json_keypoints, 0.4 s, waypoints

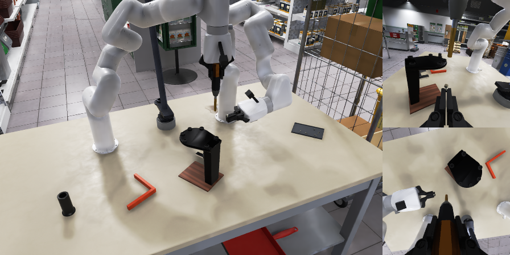R 356 119 421, -1 0 -100, -19 -98 0, 30. L 355 198 203, -1 -99 -14, -99 -1 13, 2. Camera 1282 -328 856, -78 29 -55, 36 93 -3
{"right": {"points": [356.7, 118.8, 541.4, 360.7, 143.5, 421.4, 351.0, 94.0, 421.5]}, "left": {"points": [356.7, 316.6, 220.1, 344.3, 197.7, 204.8, 366.0, 197.8, 202.0]}}

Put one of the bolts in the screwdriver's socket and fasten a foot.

{"right": {"points": [356.6, 118.8, 542.4, 359.7, 138.6, 422.4, 351.9, 99.0, 422.5]}, "left": {"points": [355.3, 269.6, 224.6, 344.9, 149.7, 219.7, 364.9, 149.7, 219.7]}}
